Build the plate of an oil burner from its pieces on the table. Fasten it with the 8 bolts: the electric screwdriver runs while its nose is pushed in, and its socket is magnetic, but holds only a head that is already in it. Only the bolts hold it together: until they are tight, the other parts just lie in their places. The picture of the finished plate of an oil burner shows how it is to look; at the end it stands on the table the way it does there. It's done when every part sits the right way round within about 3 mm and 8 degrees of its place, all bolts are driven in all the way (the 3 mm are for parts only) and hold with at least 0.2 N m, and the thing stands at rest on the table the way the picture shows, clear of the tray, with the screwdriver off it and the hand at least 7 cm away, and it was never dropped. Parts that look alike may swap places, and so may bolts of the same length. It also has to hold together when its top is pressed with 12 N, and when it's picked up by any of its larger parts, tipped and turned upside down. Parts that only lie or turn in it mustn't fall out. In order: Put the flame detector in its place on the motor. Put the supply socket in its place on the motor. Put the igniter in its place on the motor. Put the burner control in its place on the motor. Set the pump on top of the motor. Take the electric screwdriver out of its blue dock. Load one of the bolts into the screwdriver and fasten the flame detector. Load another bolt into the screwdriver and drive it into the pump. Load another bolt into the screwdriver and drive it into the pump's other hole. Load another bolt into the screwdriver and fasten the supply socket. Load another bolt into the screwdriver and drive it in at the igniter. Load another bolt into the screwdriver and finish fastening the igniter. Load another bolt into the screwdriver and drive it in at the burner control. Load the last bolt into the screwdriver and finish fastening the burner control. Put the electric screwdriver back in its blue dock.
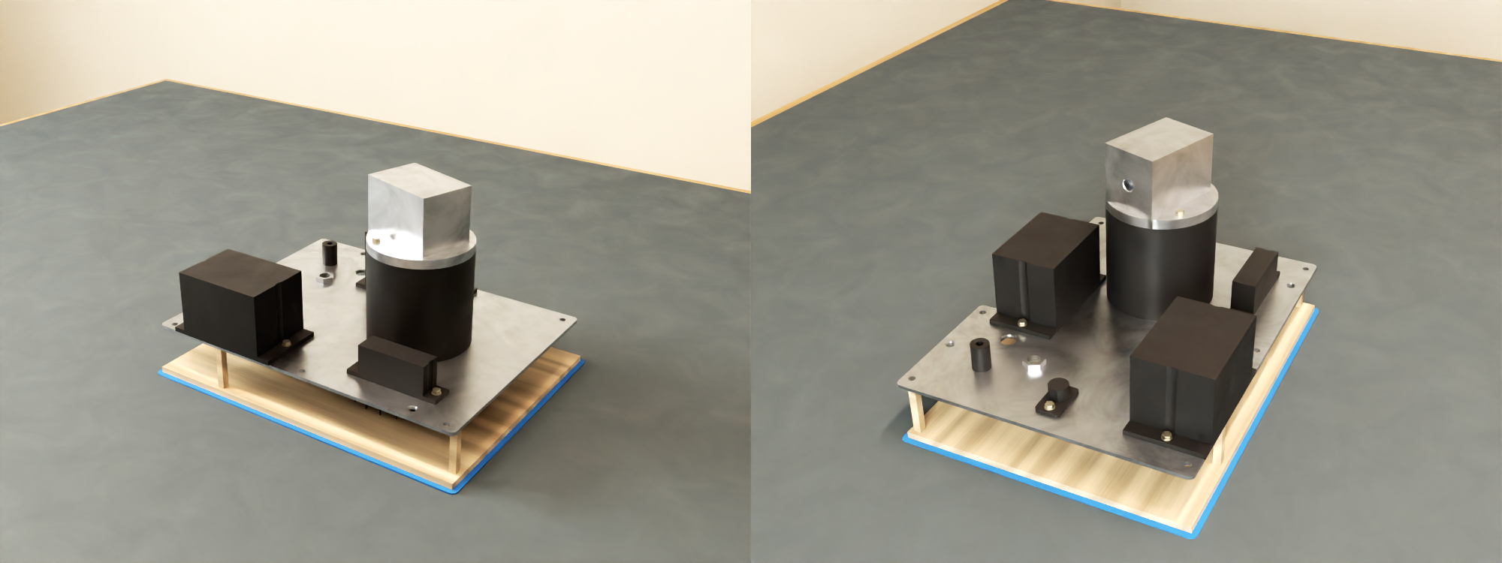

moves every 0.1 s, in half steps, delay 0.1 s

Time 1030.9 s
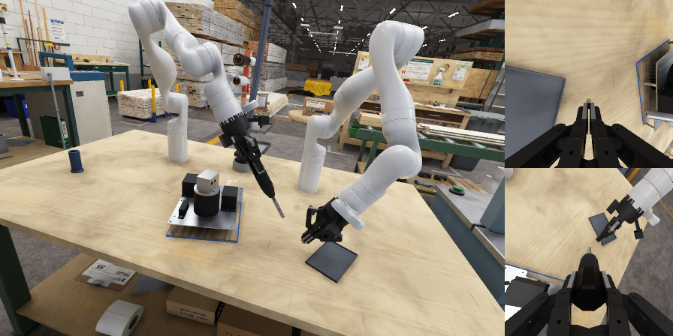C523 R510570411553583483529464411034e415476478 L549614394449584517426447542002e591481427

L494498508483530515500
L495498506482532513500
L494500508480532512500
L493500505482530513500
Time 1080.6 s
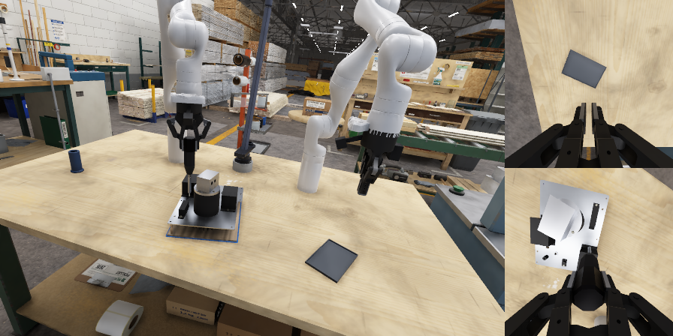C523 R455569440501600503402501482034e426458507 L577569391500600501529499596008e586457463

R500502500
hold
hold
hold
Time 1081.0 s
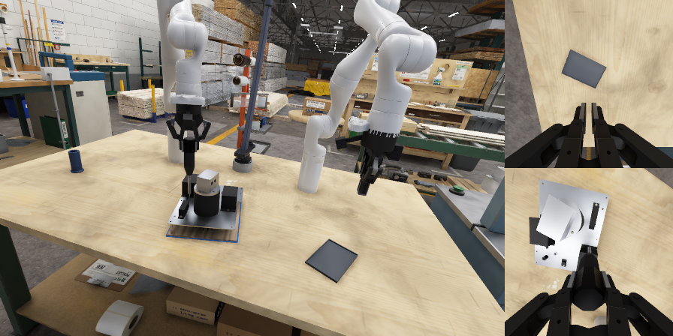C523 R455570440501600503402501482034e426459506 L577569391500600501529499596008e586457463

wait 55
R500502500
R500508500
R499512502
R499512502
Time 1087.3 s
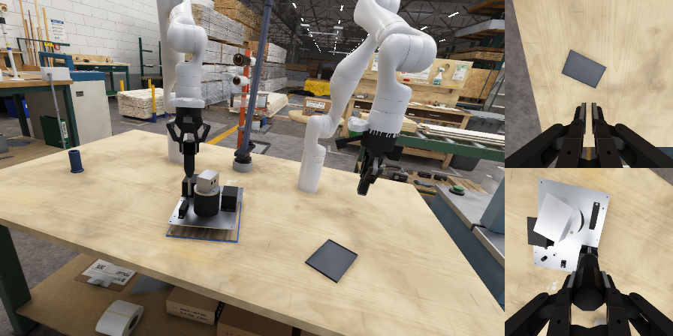C523 R455572440501600502402502482034e426459506 L577569391500600501529499596008e586457463

hold
R499512502
hold
hold
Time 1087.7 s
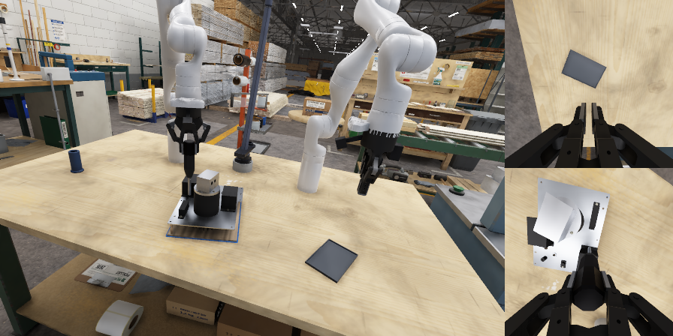C523 R455572440501600503402502482034e426459505 L577569391500600501529499596008e586457463

hold
R497512503
hold
hold
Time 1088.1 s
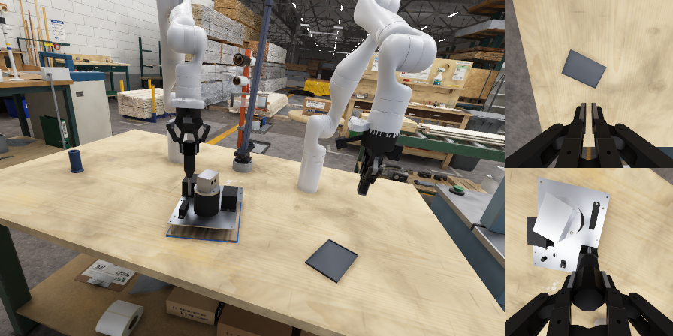C523 R455572440501600503402502482034e426459505 L577569391500600501529499596008e586457463

hold
hold
hold
hold
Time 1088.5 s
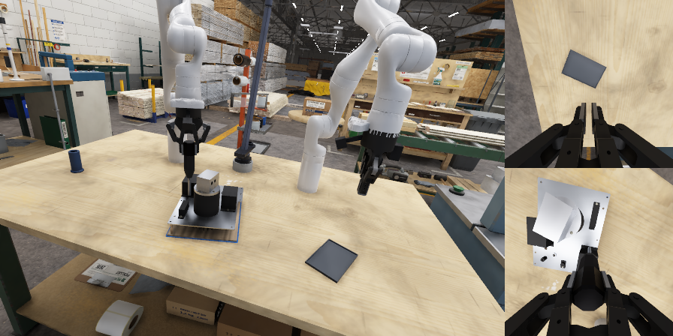C523 R455572440501600503402502482034e426459505 L577569391500600501529499596008e586457463

hold
R499512504
hold
hold
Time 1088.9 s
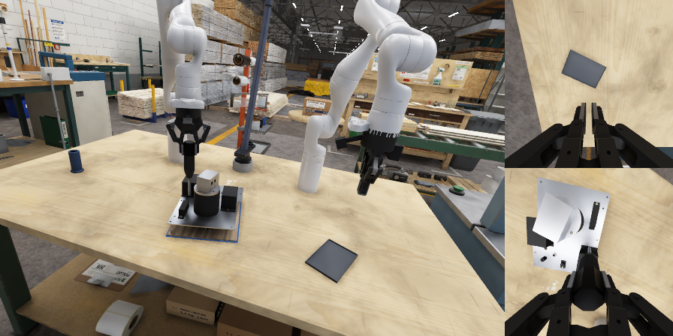C523 R455573441501600502402502482034e426459505 L577569391500600501529499596008e586457463

hold
R499510502
hold
R499512502
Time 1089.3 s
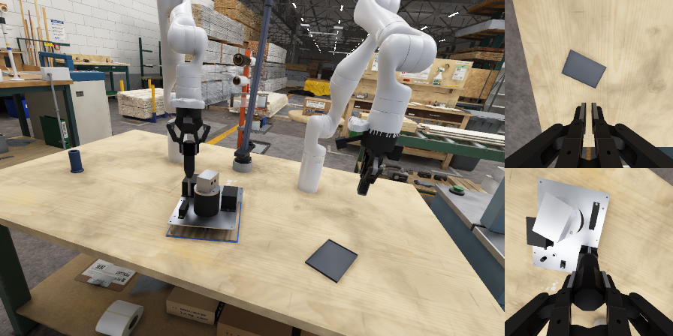C523 R455573440501600503402502482034e427459505 L577569391500600501529499596008e586457463

hold
hold
hold
R499512504
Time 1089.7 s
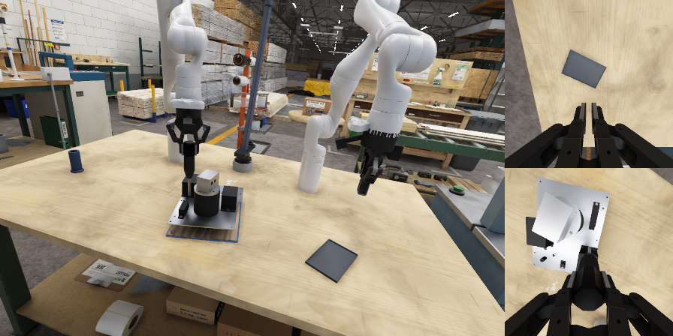C523 R455573440501600503402502482034e427459505 L577569391500600501529499596008e586457463

hold
hold
hold
hold
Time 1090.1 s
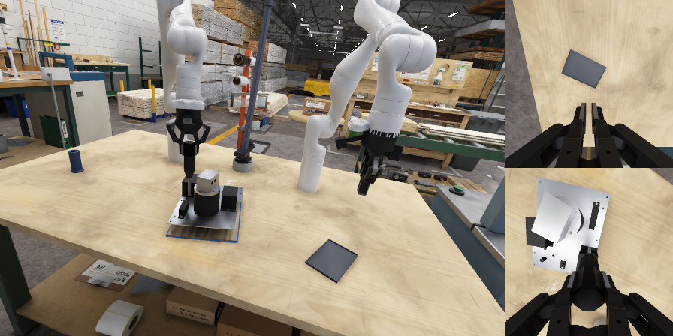C523 R455573441501600502402502482034e427459505 L577569391500600501529499596008e586457463

R499510502
hold
hold
hold
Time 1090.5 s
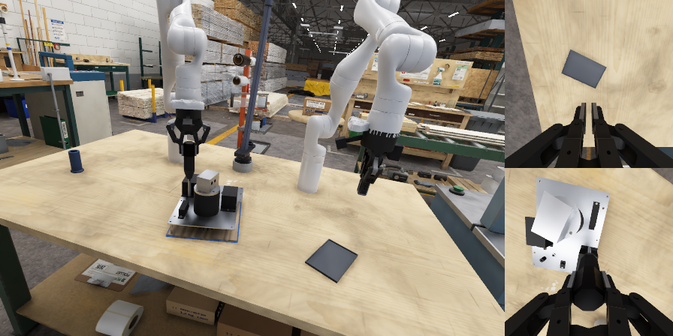C523 R455573440501600503402502482034e427459505 L577569391500600501529499596008e586457463

hold
hold
hold
R499510502
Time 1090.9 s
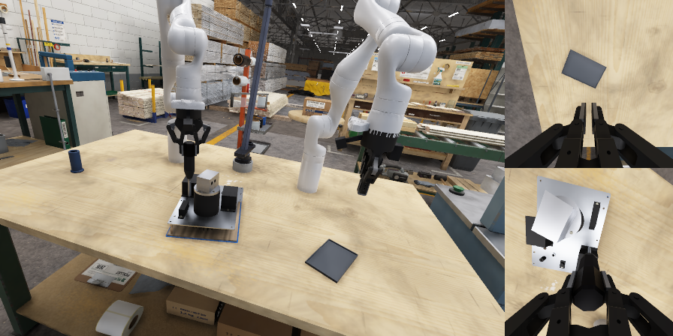C523 R455573440501600503402502482034e427459505 L577569391500600501529499596008e586457463

hold
hold
R499506502
R499502502
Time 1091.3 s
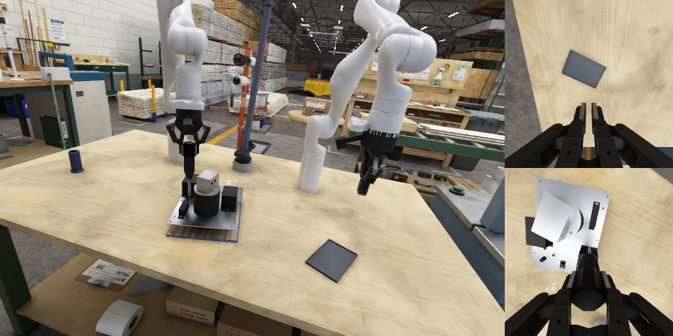C523 R455573440501600503402502482034e427459505 L577569391500600501529499596008e586457463

R499500502
R499500502
R500500500
hold
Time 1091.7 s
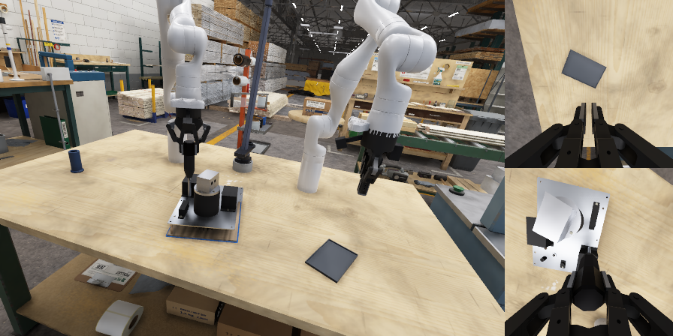C523 R455572440501600503402502482034e427459505 L577569391500600501529499596008e586457463

hold
hold
hold
hold
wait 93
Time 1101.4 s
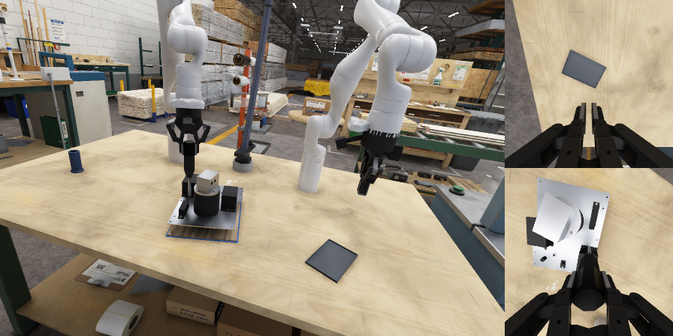C523 R455572440501600503402502482034e427459505 L577569391500600501529499596008e586457463

hold
hold
hold
hold
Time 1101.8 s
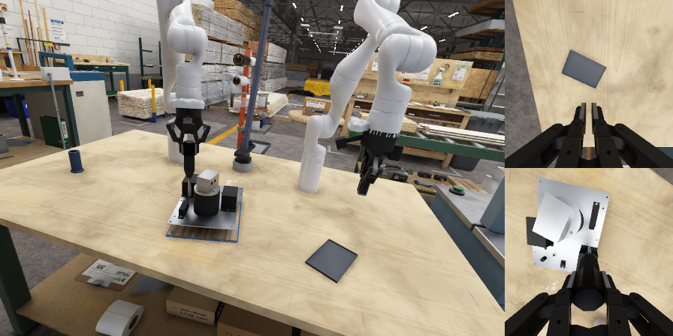C523 R455572440501600503402502482034e427459505 L577569391500600501529499596008e586457463

hold
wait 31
R499492502
R500480500
R500456497
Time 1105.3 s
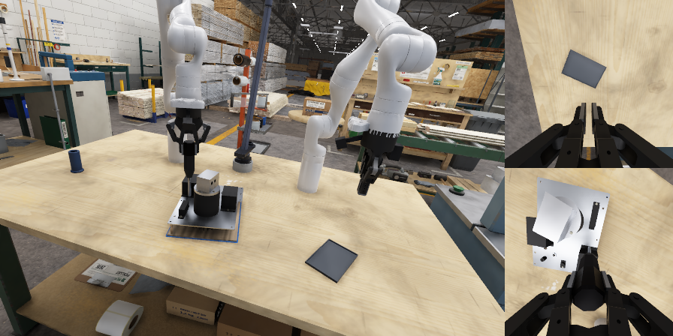C523 R455571441501600503402502482034e426459506 L577569391500600501529499596008e586457463

R500436490
R487438494500502500500
R468446502
R441458516498504499500
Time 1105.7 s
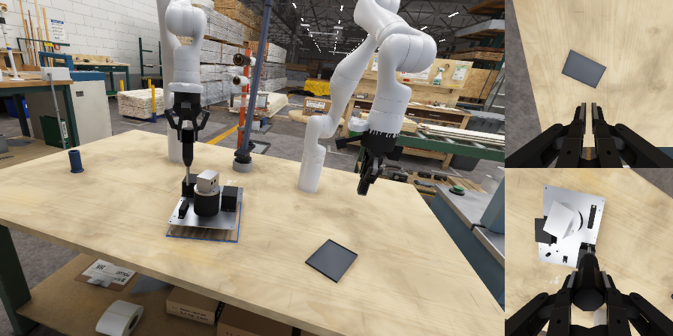C523 R451559440501600504401501483034e425457509 L577569391500600501529499596008e586457463

R422470530
R407480538500504500500
R405486541500506500500
R403490540
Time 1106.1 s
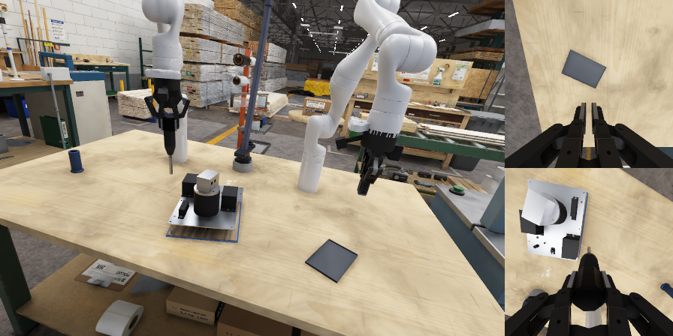C523 R433555448501600503401502486034e418453521 L577569391500600501529499596008e586457463

R403492540502504501500
R403492540502506501500
R405492541
R402492542499504502500
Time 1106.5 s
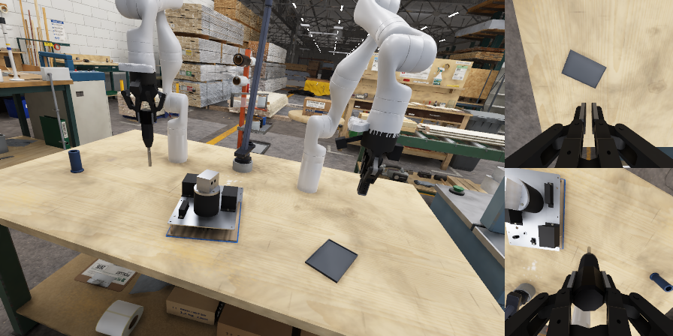C523 R412553456501600503401502489034e414451531 L577569391500600501529499596008e586457463

R402492542499506502500
R403492540500506500500
R405494539502504501500
R403494540502504501500
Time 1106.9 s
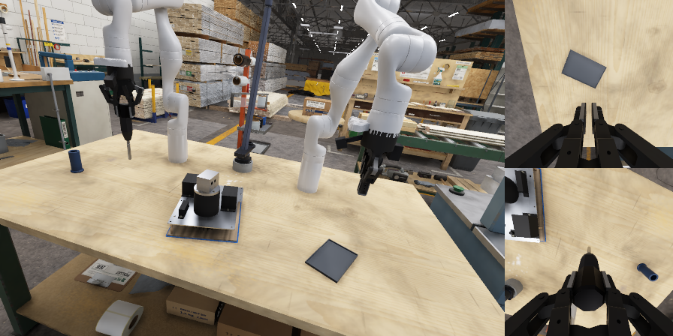C523 R391552465501600502400501493034e413450536 L577569391500600501529499596008e586457463

R404492543500506500500
R404492543500506500500
R403492540499504502500
R403494540500504503500
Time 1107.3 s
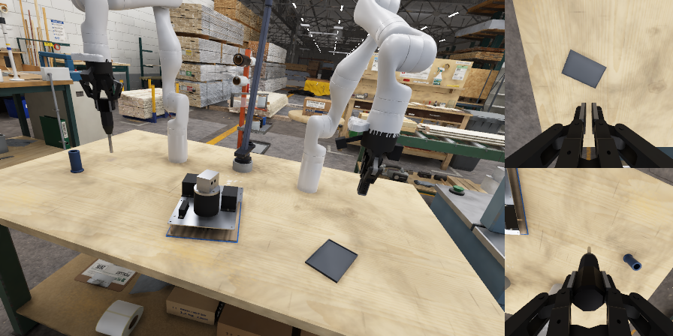C523 R370551474502600502400502496034e411450537 L577569391500600501529499596008e586457463

R405494541502506501500
R405494541500506500500
R404492543500506500500
R406496543
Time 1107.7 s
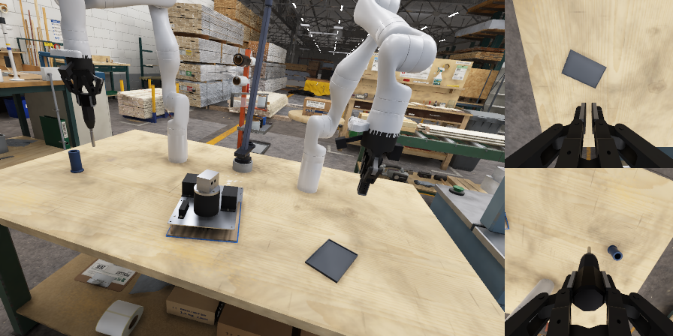C523 R349550484502600502400502500034e405451533 L577569391500600501529499596008e586457463

R406502543500504503500
R410510538499506502500e463512470
R422516532
R447536521502502501500
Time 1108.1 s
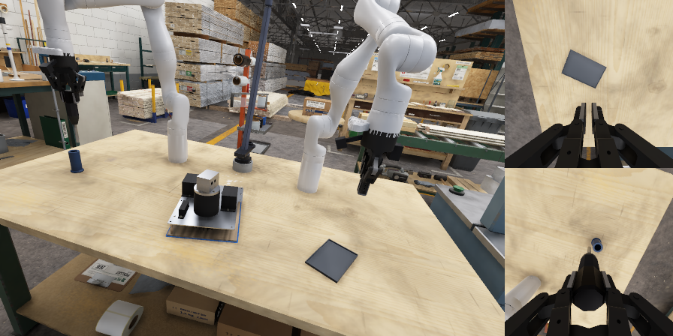C523 R330552492502600502400502503034e397454527 L577569391500600501529499596008e586457463

R470552512
R491570505
R497578503
R503572500
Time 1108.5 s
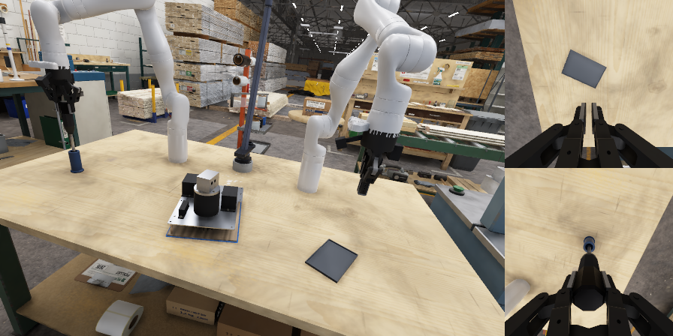C523 R326567494501600502400501504034e391456523 L577569391500600501529499596008e586457463

R503558500
R503538497
R501524498
R501510498
